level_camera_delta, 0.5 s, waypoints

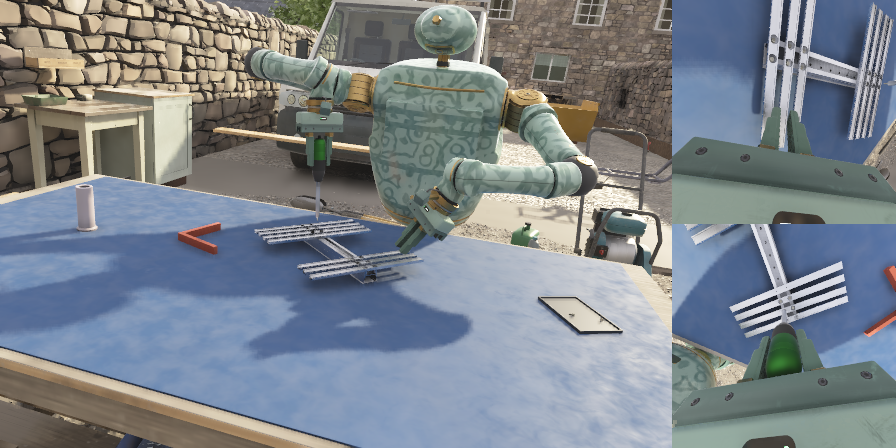R -23 242 1249, 6 100 -7, -91 3 -41, 34. L 190 385 1065, -50 85 14, -38 -36 85, 11. Base. Camera 457, 3 31 95, 100 -9 0

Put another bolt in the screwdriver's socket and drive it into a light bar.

R502520502501500502490 L618504446524436471500 B500500500
